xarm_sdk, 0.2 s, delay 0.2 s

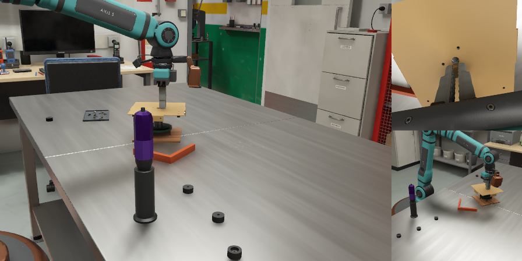R 697 5 107, 0 0 -100, 51 86 0, 8. Base. Camera 155 -1115 398, 49 82 -29, 86 -51 2
arm.set_servo_cartesian([696.6, 4.8, 107.3, -179.8, 0.1, 149.2])
arm.set_gripper_position(58)
base.move(0.0, 0.0, 0.0)

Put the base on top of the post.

arm.set_servo_cartesian([696.4, 4.8, 107.1, -180.0, 0.5, 149.2])
arm.set_gripper_position(166)
